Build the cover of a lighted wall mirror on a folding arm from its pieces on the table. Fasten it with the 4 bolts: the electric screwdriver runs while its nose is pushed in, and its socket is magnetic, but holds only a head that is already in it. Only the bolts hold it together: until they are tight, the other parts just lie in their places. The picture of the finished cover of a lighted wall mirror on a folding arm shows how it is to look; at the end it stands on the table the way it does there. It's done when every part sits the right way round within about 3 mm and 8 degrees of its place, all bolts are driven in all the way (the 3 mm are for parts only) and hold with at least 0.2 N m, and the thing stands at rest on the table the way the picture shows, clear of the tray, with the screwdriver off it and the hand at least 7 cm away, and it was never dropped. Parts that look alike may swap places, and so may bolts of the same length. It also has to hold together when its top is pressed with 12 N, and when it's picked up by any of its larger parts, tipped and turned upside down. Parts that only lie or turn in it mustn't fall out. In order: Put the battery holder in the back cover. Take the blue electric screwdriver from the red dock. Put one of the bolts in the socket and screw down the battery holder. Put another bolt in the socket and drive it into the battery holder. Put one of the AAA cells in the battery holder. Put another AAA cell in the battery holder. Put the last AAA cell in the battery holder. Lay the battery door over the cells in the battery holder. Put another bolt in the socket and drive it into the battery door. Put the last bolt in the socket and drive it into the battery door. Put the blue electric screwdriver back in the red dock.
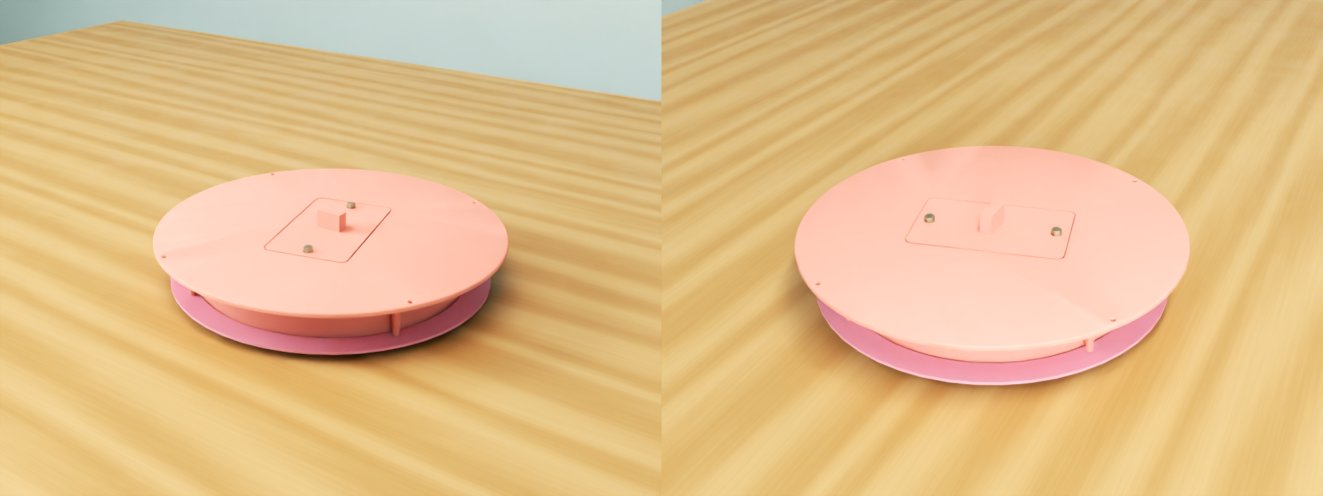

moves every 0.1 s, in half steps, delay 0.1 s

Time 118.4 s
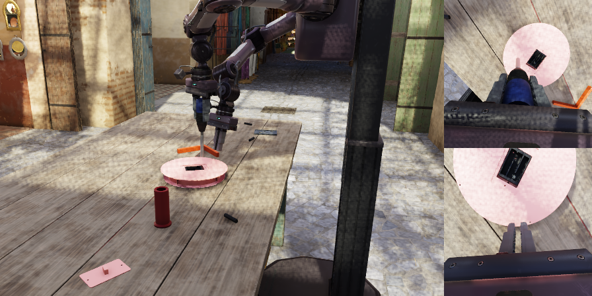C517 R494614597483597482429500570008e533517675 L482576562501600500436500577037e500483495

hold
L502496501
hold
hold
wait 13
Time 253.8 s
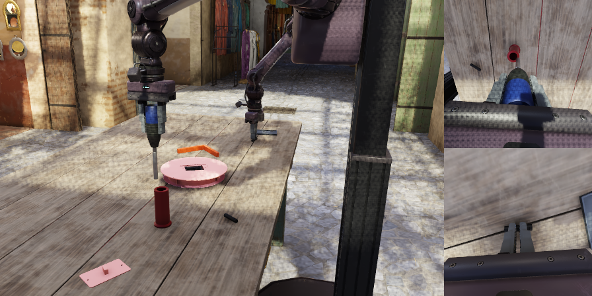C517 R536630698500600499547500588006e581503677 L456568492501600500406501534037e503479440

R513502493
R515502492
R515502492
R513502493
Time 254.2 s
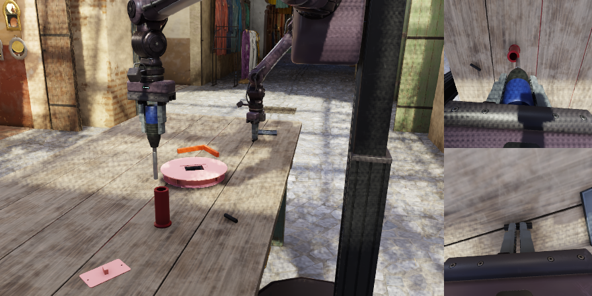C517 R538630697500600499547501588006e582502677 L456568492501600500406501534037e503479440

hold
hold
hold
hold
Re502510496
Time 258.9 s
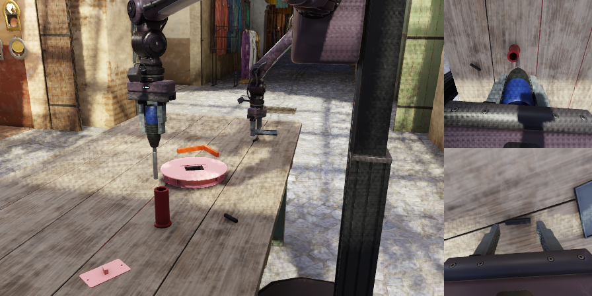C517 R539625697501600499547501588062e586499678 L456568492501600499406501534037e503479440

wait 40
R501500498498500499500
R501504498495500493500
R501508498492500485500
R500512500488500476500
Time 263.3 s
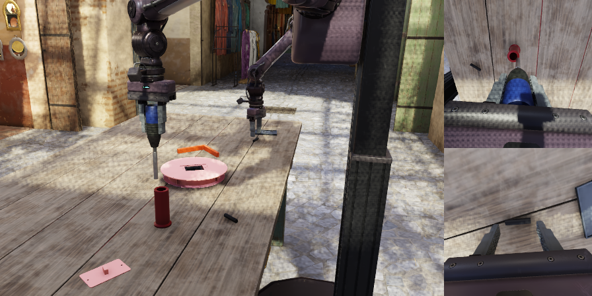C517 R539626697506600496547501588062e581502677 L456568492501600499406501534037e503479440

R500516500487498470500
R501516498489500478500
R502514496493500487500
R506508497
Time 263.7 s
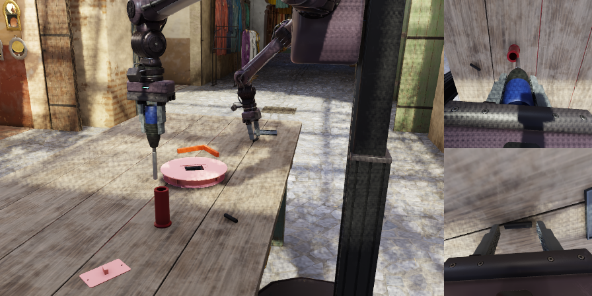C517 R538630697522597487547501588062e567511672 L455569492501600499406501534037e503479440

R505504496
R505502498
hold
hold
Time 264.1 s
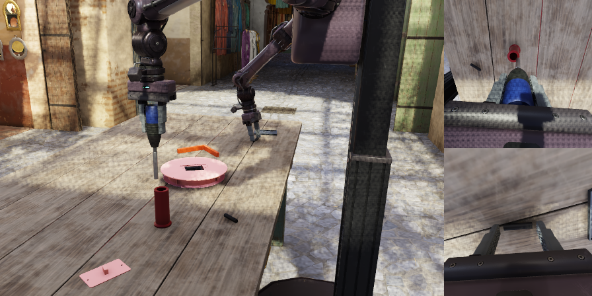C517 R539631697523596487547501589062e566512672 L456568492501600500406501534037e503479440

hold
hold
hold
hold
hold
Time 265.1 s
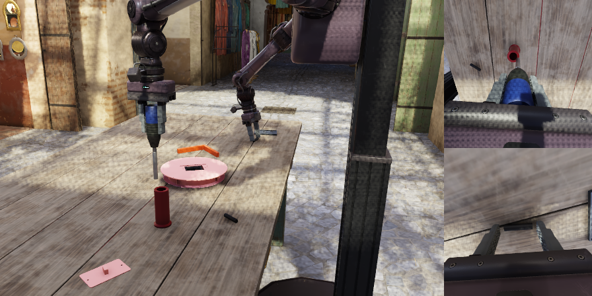C517 R539631697523596487546501589062e566512671 L455568492501600499406501534037e503479440

hold
hold
hold
R502494496
R502488496
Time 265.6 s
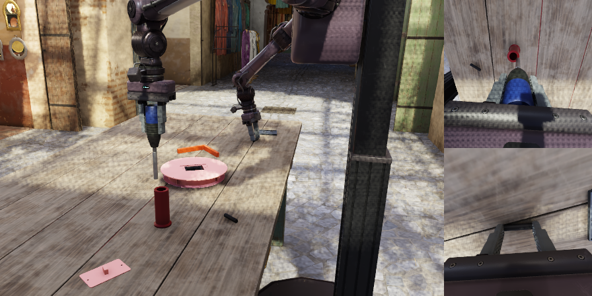C517 R539631697523596487546501589047e566512672 L456568492501600499406501534037e503479440

R503482499
R503482499
hold
hold
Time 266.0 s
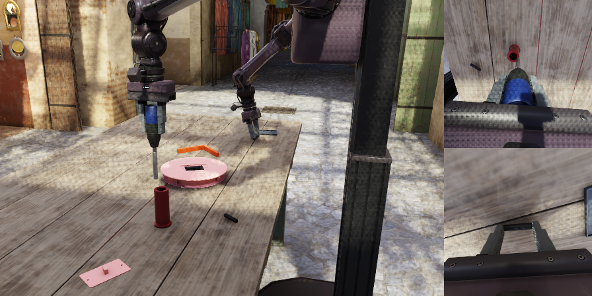C517 R539628697523597487546501589047e568510673 L456568492501600499406501534037e503479440

hold
hold
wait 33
R498494492500496500500
R492490485502488501500
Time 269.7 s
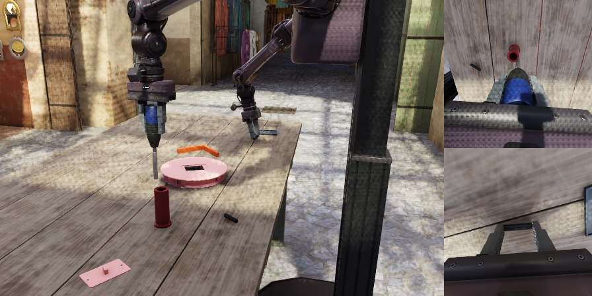C517 R539628697523596487546501589047e567510673 L456568492501600499406501534037e503479440

R483486468501476503500
R475484453502464505500
R461482436502450505500
R452480424501440507500
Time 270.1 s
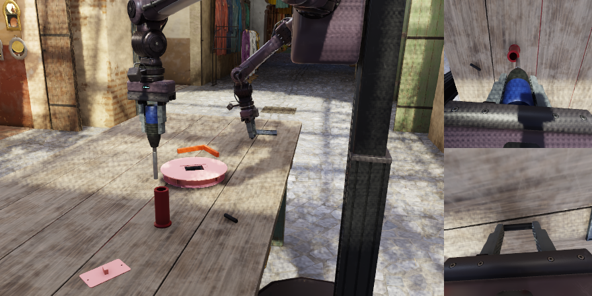C517 R533625689523597493525501597047e569506675 L456568492501600499406501534037e503479440

R445482416501434507500
R446486414499432506500
R448486415496434507500
R449486418495434509500
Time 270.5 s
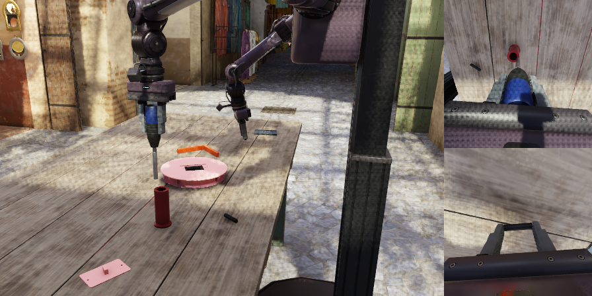C517 R521622671518598504475501597047e565505674 L455569492501600500406501534037e503479440

R448484415496434507500
R448482415496434507500
R446482414494434506500
R443482415494434506500e444498477
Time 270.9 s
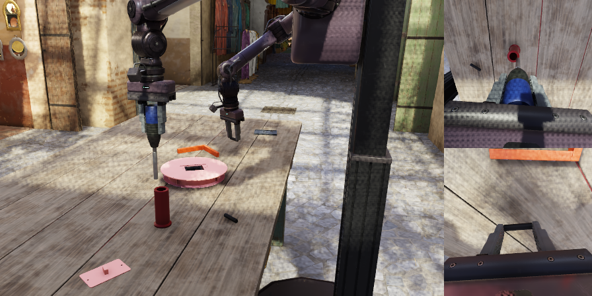C517 R509618652510599508431501572047e557506671 L456568492501600500406501534037e503479440

R445482416493434505500
R446482414494434503500
R450482415492434502500
R452482415492434502500
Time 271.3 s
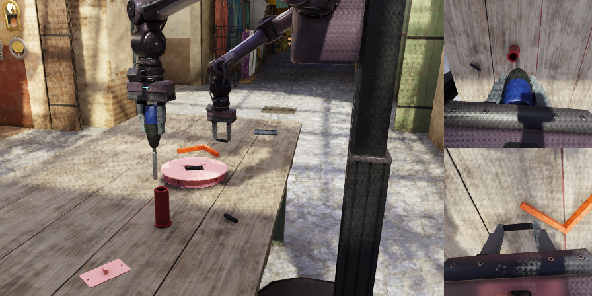C517 R496615633503600506404501529047e545505665 L455569492501600500406501534037e503479440

R457486423493440501500
R463488430493450501500
R474492452496464500500
R484494471497476501500
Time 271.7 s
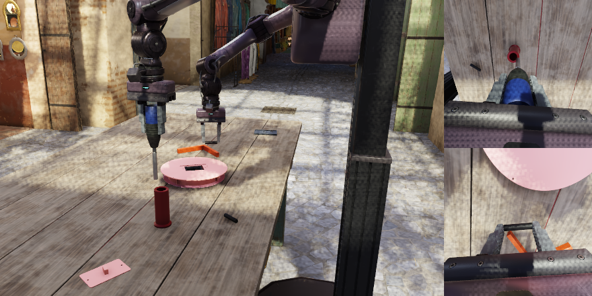C517 R486612617501600501401501487047e535505658 L455569492501600500406501534037e503479440

R493496487497488501500
hold
hold
hold
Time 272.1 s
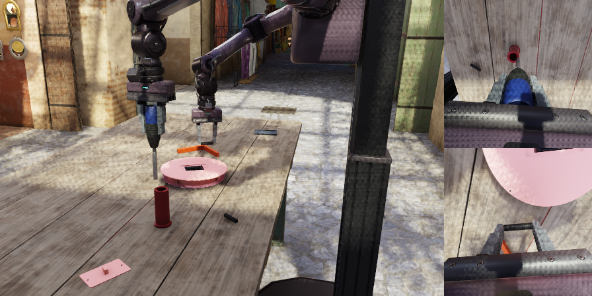C517 R484612615501600500402501479047e534505657 L455569492501600500406501534037e503479440

hold
B500505500
B500515500
B500528500
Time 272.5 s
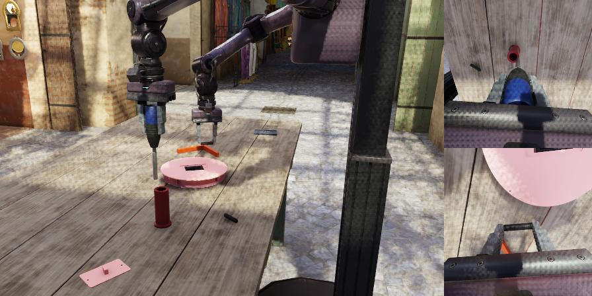C517 R484612614500600500402500479047e533505654 L455568491501600499406501534037e503479437

B499539501
B499547501
B499551501
B499550500
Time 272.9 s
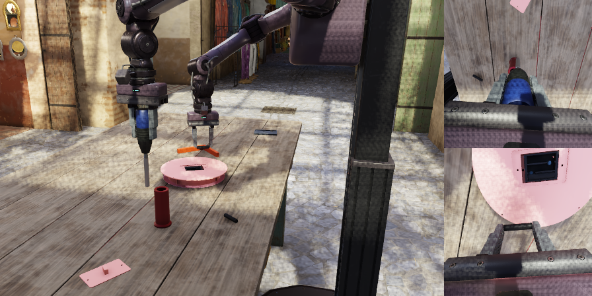C517 R480612596501600500402501479047e528505635 L451569473501600500406501533037e499479418

B499545500
R505500507500500500500 B500537500
B500526500
B500514500
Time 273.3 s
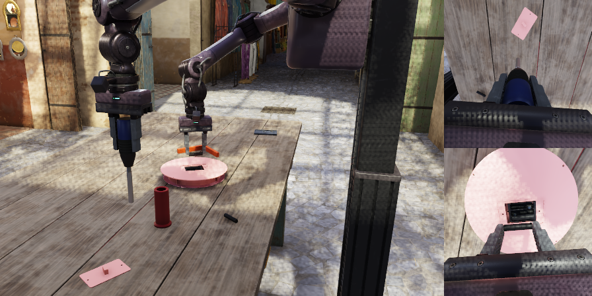C517 R475611577501600501402501478047e524505619 L446569454501600500406501533037e494479402

hold
hold
hold
hold
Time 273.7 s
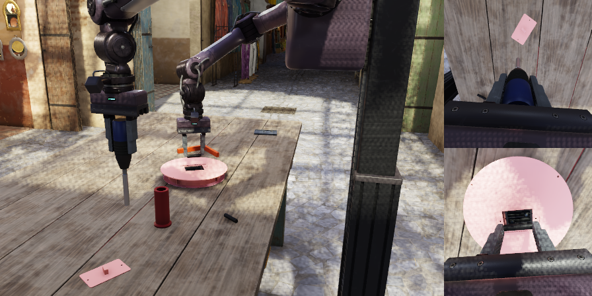C517 R475612576501600500402501479047e524505618 L446568453501600499406501534037e494479401

hold
R500498496
hold
hold
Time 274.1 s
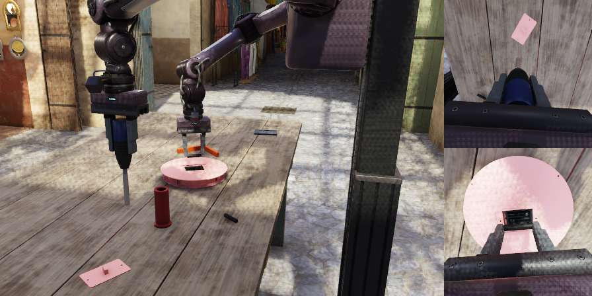C517 R475612575501600500402501478047e524505618 L446569452501600500406501533037e494479401

hold
hold
hold
hold
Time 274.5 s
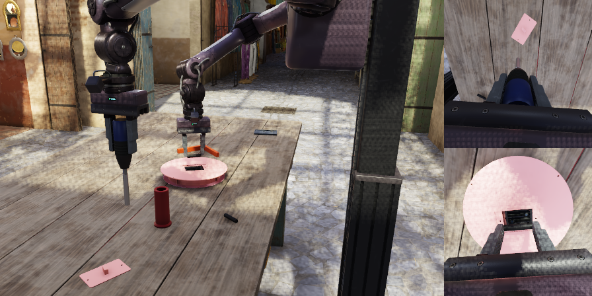C517 R475612576501600500402501479047e524505618 L446568453501600500406501534037e494479401

hold
hold
hold
hold
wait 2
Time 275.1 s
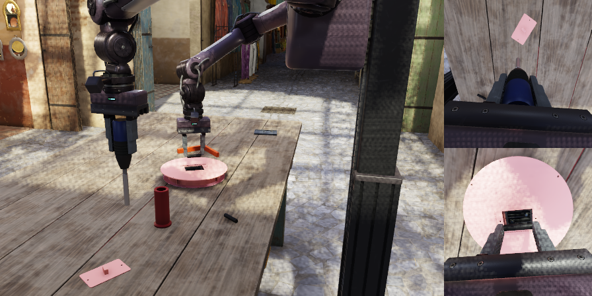C517 R475612575501600500402501478047e524505618 L446569453501600500406501533037e494479401

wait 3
R502500501
R503508499499500497500
R504520497497500494500
R503534495494500490500
R502542492492500489500
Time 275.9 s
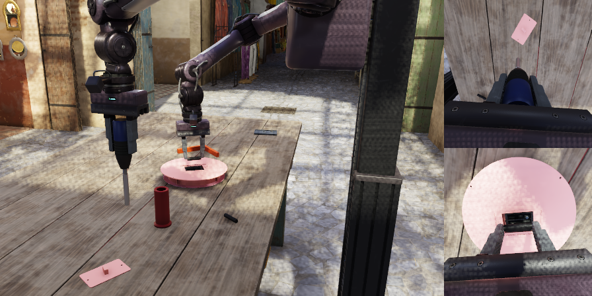C517 R475616575506600498402505478047e522508615 L446569453501600500406501533037e494479401

R501536494496500491500
R501524498498500495500
R500512500498500499500
R501506503
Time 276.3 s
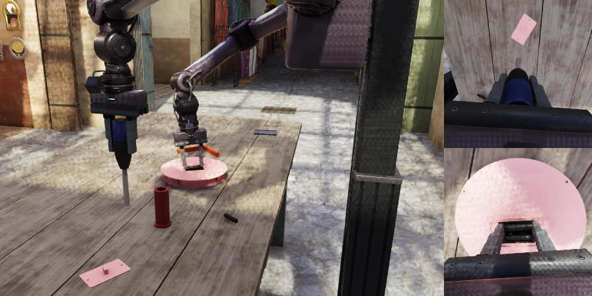C517 R474622574510599495403509478047e520511610 L446569452501600500406501534037e494479401

R502504501498500504500
R502506501499500506500
R502508501498500508500
R502508501497500510500
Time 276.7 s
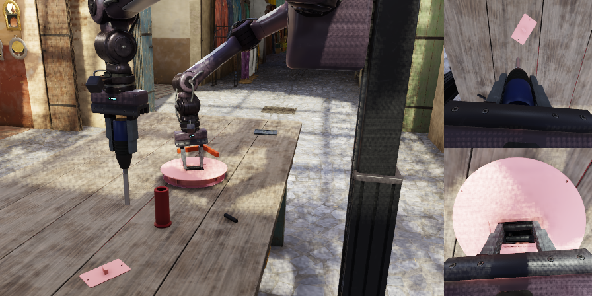C517 R474623574506600494403505478048e521511612 L446568453501600500406501534037e494479401

R502508501498500508500
R502502501499500506500
hold
hold
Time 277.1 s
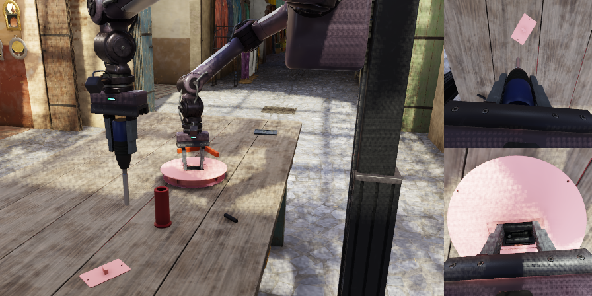C517 R474624574502600494402500478047e523512614 L446569453501600500406501534037e494479401

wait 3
R503498499500500500514
R503498499500500500506
hold
hold
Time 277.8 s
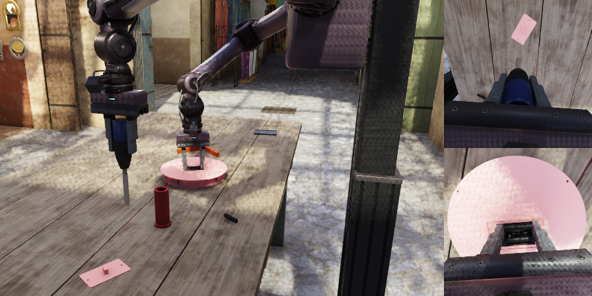C517 R474624574502600494402501478049e523511614 L446569453501600500406501533037e494479401

R501498503502500501464
R501494512516500504500
R500490521532500508500
R502492517538500509500
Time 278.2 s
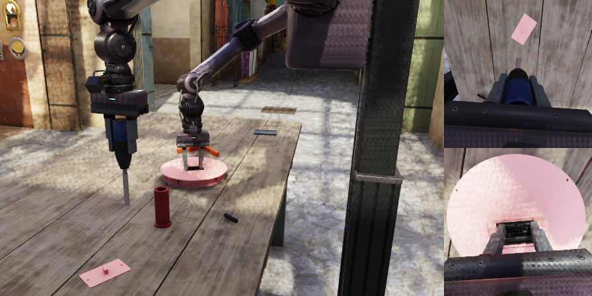C517 R474623575500600502402501478027e521511613 L446569453501600500406501533037e494479401

R502498510536500508500
R503504504530500507500
R502508501524500506500
R503508499513500505500
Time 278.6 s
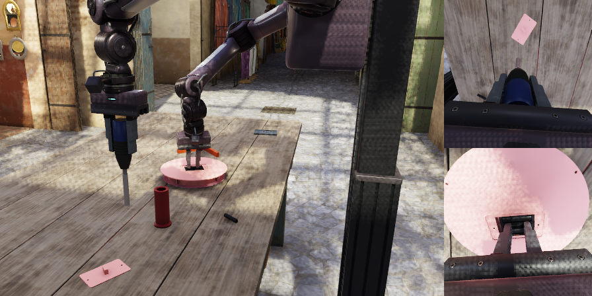C517 R474624577495596527402501478020e516513605 L446569452501600500406501533037e494479401

R505504498
R505504498500500500500
R506504497
hold
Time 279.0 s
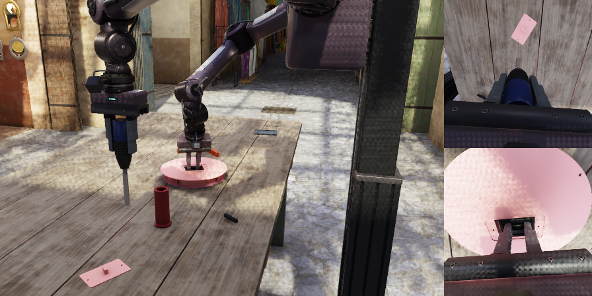C517 R473624576493595531402500478020e515513603 L446568453501600500406501534037e494479401

R506502494
R506500492
R506496492496500498540
R505482498484500496540
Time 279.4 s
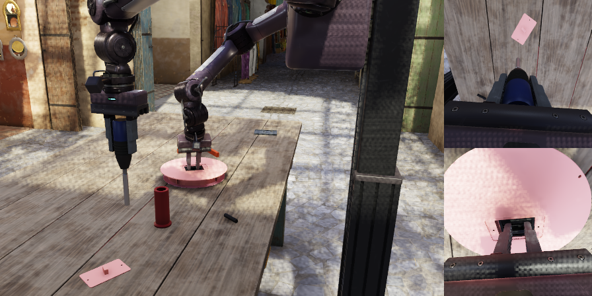C517 R474624575494595531402501478020e515513603 L446569453501600500406501534037e494479401

R503464504472500494540
R502460508464500492540
R502466508464500492538
R502480505477500497500
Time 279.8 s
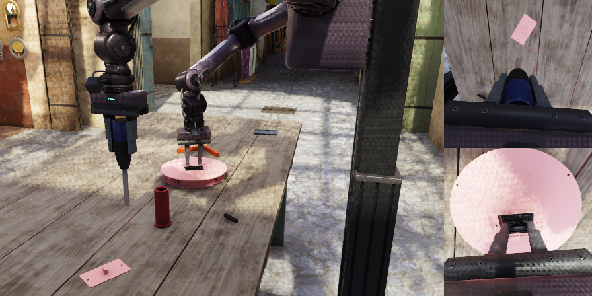C517 R474617576498599511402501478045e522508615 L446569453501600500406501533037e494479401

R502490501492500498500
R501496498498500499500
hold
hold
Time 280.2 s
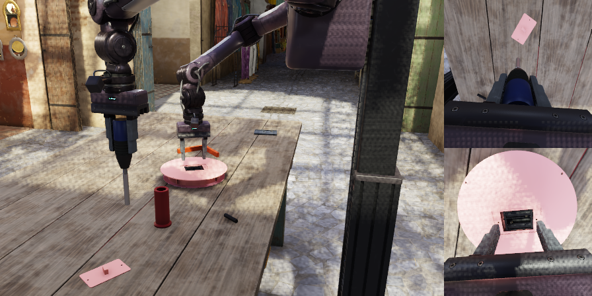C517 R474615576500600503402500478062e523507616 L446569453501600500406501534037e494479401

hold
hold
hold
hold
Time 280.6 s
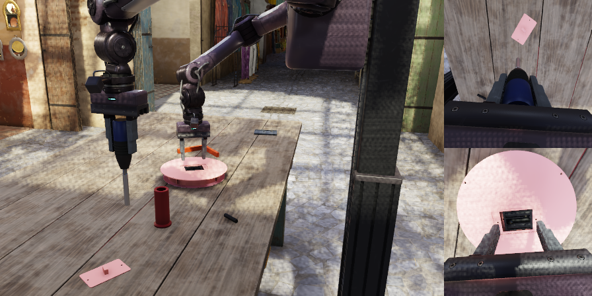C517 R474615576499600504402500478062e523507616 L446569453501600500406501533037e494479401

hold
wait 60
B500506500
B500518500
B500530500
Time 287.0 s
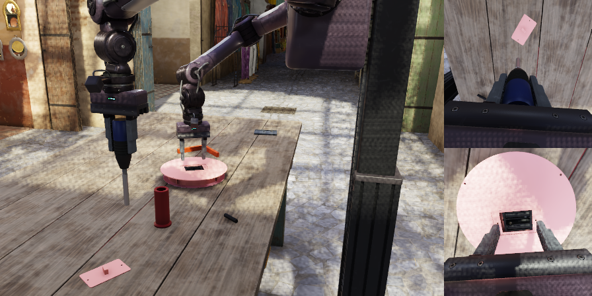C517 R473616574499600503402500478062e522507613 L445568451501600499406501534037e493479398

B500541500
B500548500
B500551500
B500549500
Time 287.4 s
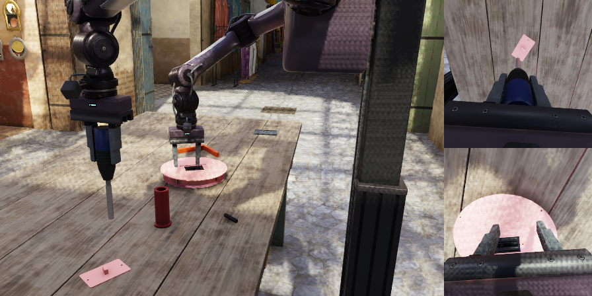C517 R468615553499600504402500478062e517507594 L440569430501600500406501533037e488479379

B499545500
B499536500
B500525500
B500512500
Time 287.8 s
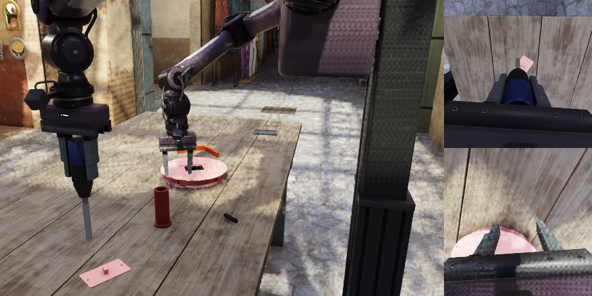C517 R464615537499600504402500478062e513507578 L436569414501600500406501533037e484479363

hold
hold
hold
R502498496
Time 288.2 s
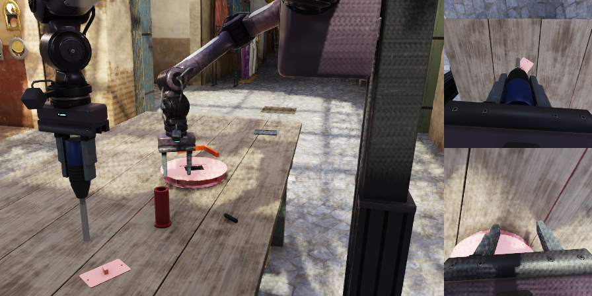C517 R464616538499600503402500478062e513507578 L436568415501600499406501534037e484479363

hold
hold
hold
hold
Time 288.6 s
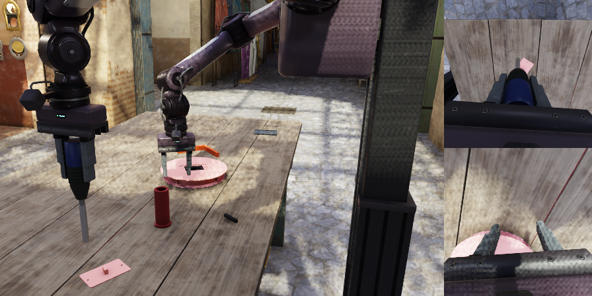C517 R464615537500600504402500478062e513507577 L436569413501600500406501533037e484479362

hold
hold
R503498499
R511500492500506500500
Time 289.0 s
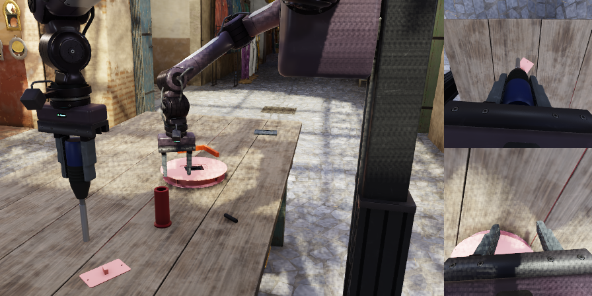C517 R464615537499600504402500478062e513507577 L436568414501600500406501534037e484479362

R522500484500514500500
R540504472500526500500
R557508458498536499500
R570510445497546501500
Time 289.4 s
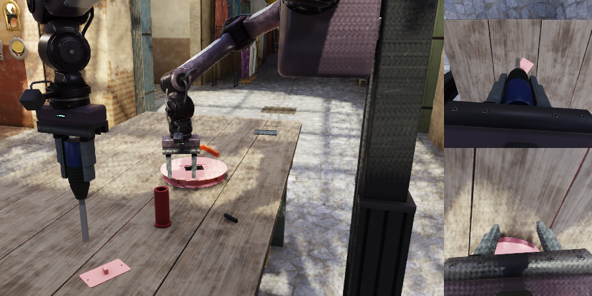C517 R472617531501600503400501497062e515510578 L436569414501600500406501534037e484479362

R580510436497556501500
R586510433498560499500
R585510430498560499500
R584510432497560501500
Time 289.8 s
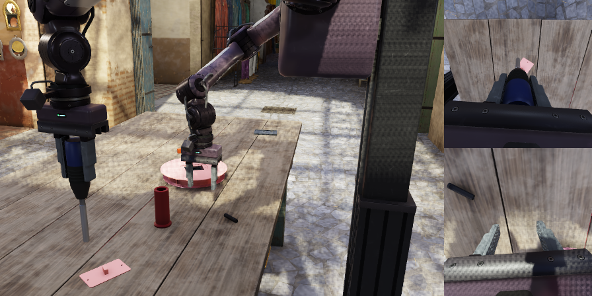C517 R489619515501600502408501539062e519518576 L436568414501600500406501534037e484479362

R585512434499558502500
R574512442499550502500
R559514454497542501500
R539514469498530499500
